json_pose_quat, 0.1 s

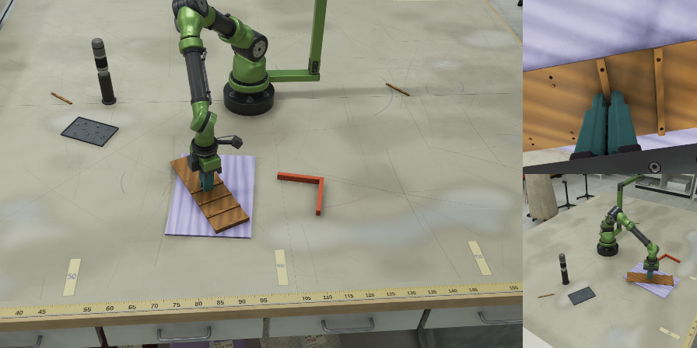R 424 -140 27, 0 0 -100, 90 43 0, 6. Camera 1506 -97 1079, -73 7 -68, 8 100 2
{"arm": {"position": [0.424, -0.140, 0.027], "rotation": [0.002, 0.535, 0.845, -0.002], "gripper": 0.006}}

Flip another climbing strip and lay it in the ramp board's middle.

{"arm": {"position": [0.424, -0.140, 0.026], "rotation": [0.000, 0.535, 0.845, -0.001], "gripper": 0.021}}
